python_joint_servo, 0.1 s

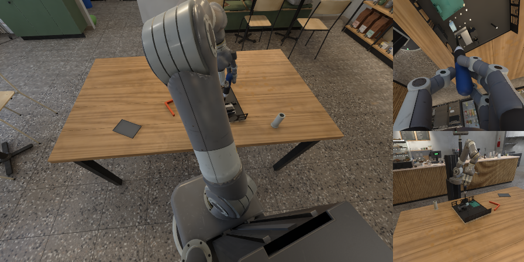R joints -27 27 -58 97 -20 79 -7, 520 -244 285, -15 -32 -94, 73 -67 11, 25, tips 0 -16 175, 30 5 173, 0 32 180, -30 9 175. Torso joints 685. Base. Head -22 57. Camera 5 130 781, 51 -20 -84, -37 -93 0
arm.servo_j([-0.477, 0.465, -1.012, 1.699, -0.357, 1.379, -0.126])
arm.gripper.move(0.025)
arm.move_thumb(0.000, -0.016, 0.175)
arm.move_index(0.030, 0.005, 0.173)
arm.move_middle(0.000, 0.032, 0.180)
arm.move_ring(-0.030, 0.009, 0.175)
torso.move(0.685)
base.move(0.000, 0.000, 0.000)
head.move(-0.383, 0.993)

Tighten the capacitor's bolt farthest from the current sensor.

arm.servo_j([-0.459, 0.464, -1.002, 1.643, -0.385, 1.423, -0.181])
arm.gripper.move(0.010)
arm.move_thumb(0.000, 0.002, 0.166)
arm.move_middle(0.000, 0.000, 0.169)
arm.move_ring(-0.030, 0.005, 0.174)
head.move(-0.382, 0.994)
